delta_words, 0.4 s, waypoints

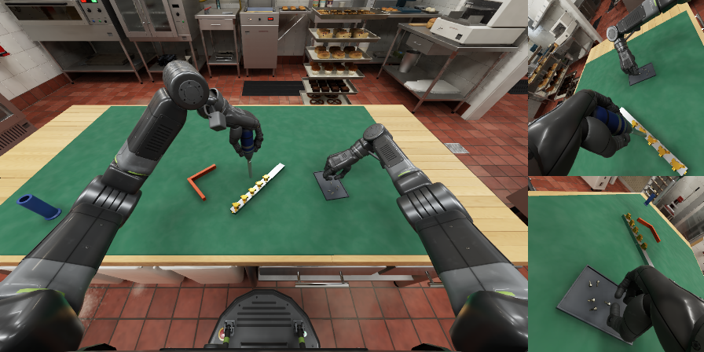R 281 564 460, -3 100 -1, -99 -3 -15, 1, tips 17 35 107, 18 59 108, 6 43 74, -10 40 66, -21 39 60. L -47 335 388, 0 100 3, -87 2 -50, 24, tips 21 -26 124, 24 -67 125, 7 -64 124, -10 -43 56, -22 -42 50. Base. Head 0 46. Camera 588, 0 76 65, 100 0 0

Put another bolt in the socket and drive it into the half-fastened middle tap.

R down 3 near 1 open 1t500499500i500500500m500500500r500500500l500500500 L up 1 tipaway 0 close 15t500466487i497517495m499515493r500501500l500500500 B500500500
